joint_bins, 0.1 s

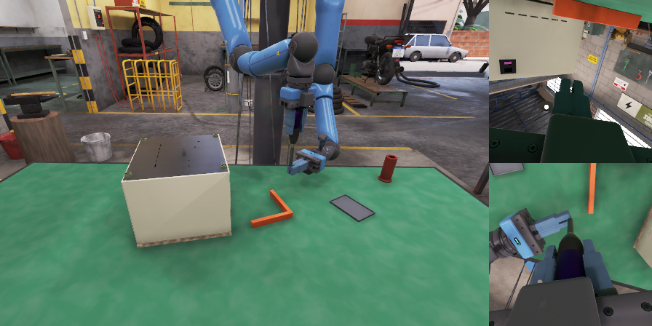R joints -39 29 78 0 -107 0, 487 109 238, -1 0 -100, 63 -78 0, 31. L joints 11 -1 48 118 -63 40, 479 117 94, 76 -65 -1, 65 76 1, 3. Torso joints 802. Base. Camera 1218 66 492, -88 -13 -46, -15 99 1

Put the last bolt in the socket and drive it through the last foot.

128 128 127 128 129 128 58 128 128 128 128 128 128 16 128 128 128 128
